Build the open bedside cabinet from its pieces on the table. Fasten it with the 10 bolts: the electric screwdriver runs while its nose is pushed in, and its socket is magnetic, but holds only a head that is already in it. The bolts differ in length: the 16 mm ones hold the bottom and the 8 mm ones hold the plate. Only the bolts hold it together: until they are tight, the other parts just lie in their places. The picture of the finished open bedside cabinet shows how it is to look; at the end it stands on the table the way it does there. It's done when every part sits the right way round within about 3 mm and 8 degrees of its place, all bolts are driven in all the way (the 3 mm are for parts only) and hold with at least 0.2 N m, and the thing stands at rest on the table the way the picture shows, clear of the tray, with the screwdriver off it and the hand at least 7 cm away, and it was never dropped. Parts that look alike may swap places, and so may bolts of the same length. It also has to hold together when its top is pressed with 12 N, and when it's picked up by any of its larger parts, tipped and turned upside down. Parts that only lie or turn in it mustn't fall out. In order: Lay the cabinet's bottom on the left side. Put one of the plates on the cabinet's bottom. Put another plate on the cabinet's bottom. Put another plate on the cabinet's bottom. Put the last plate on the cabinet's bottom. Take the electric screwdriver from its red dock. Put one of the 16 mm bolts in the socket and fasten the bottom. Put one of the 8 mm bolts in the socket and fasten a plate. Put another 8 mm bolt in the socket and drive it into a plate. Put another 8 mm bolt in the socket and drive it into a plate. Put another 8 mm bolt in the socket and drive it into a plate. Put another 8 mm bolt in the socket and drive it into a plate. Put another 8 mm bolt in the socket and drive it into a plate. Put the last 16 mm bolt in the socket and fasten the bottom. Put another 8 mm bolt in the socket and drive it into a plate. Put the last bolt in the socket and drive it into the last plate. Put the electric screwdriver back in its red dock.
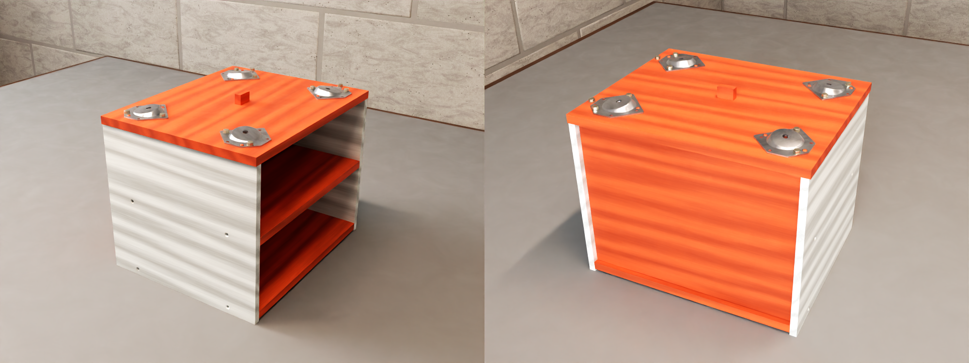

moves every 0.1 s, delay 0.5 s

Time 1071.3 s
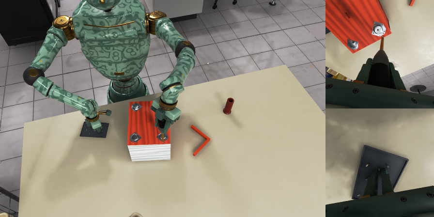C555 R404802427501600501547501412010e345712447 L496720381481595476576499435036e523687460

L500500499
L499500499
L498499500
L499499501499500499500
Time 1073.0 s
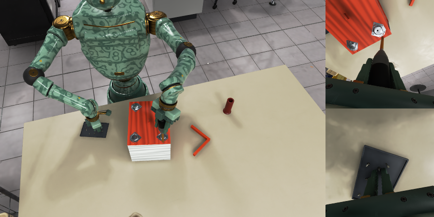C555 R404802427501600501547501412010e345712447 L496721382481595475576498435036e523693459

L501504500
hold
hold
hold
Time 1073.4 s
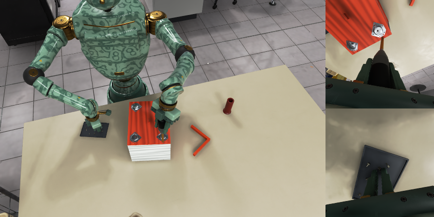C555 R404802427501600501547501412010e345712447 L496721382481595475576498435036e523693459

L500503500
L500504500e499506499
hold
L500505500
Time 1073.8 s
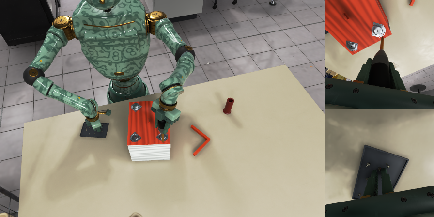C555 R404802427501600501547501412010e345712447 L496722382481595475576498435036e523693459

hold
hold
L500505500
hold
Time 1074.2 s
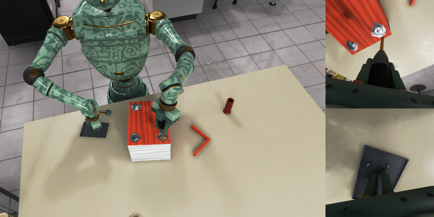C555 R404802427501600501547501412010e345712447 L496722382481595475576498435036e522694459

hold
R501502500
L500505500
R500500500
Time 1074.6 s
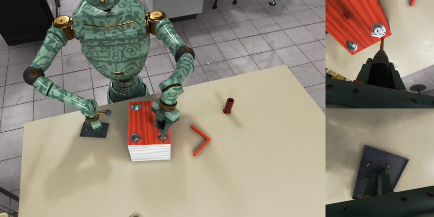C555 R404802427501600501547501412010e345712447 L496722382481595475576498435036e522695459

hold
hold
hold
hold
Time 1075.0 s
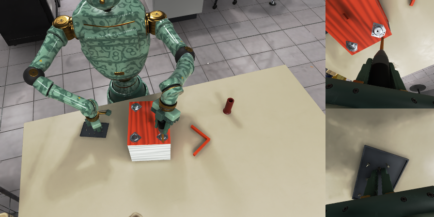C555 R404802427501600501547500412009e345712447 L496722382481595475576498435036e523695459

hold
hold
hold
L500505500
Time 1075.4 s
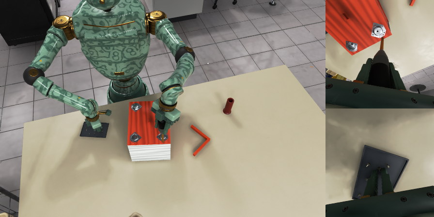C555 R404802427501600501547501412010e345712447 L496723382481595475576498435036e523695459

hold
hold
L501505500
R500500500500500500497
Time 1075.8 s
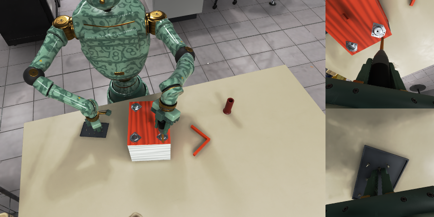C555 R404802427501600501547501412010e345712447 L496723382481595475576498435036e523695459

hold
R500500500500500500497 L500505500
hold
L500506500
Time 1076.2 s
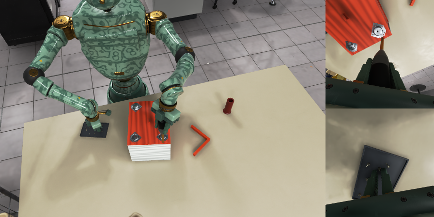C555 R404802427501600501547501412010e345712447 L496723382481595475576498435036e523695459

hold
hold
R500500500500500500505
hold
